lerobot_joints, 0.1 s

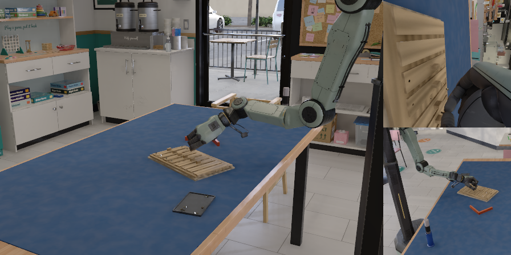R joints 54 10 79 53 -62 -132, 546 -376 56, 54 -50 -67, 68 74 0, 0, tips 22 46 128, 25 66 131, 8 53 85, -13 50 75. Torso joints 705. Base. Camera 757 1294 637, -12 -95 -28, -99 12 -1
{"j1.pos": 53.6, "j2.pos": 10.3, "j3.pos": 79.0, "j4.pos": 53.0, "j5.pos": -61.6, "j6.pos": -132.3, "grip.pos": 0, "thumb_x.pos": 21.8, "thumb_y.pos": 45.9, "thumb_z.pos": 128.4, "index_x.pos": 24.7, "index_y.pos": 65.8, "index_z.pos": 130.6, "middle_x.pos": 8.5, "middle_y.pos": 52.8, "middle_z.pos": 84.6, "ring_x.pos": -13.2, "ring_y.pos": 49.5, "ring_z.pos": 74.8, "t1.pos": 705.5, "forward.pos": 0.0, "left.pos": 0.0, "turn_left.pos": 0.0}

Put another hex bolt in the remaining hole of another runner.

{"j1.pos": 55.5, "j2.pos": 11.5, "j3.pos": 73.3, "j4.pos": 59.2, "j5.pos": -53.7, "j6.pos": -141.7, "grip.pos": 0, "thumb_x.pos": 22.0, "thumb_y.pos": 46.9, "thumb_z.pos": 127.6, "index_x.pos": 24.7, "index_y.pos": 64.1, "index_z.pos": 129.6, "middle_x.pos": 8.4, "middle_y.pos": 52.7, "middle_z.pos": 84.7, "ring_x.pos": -13.2, "ring_y.pos": 49.5, "ring_z.pos": 74.7, "t1.pos": 705.5, "forward.pos": 0.0, "left.pos": 0.0, "turn_left.pos": 0.0}
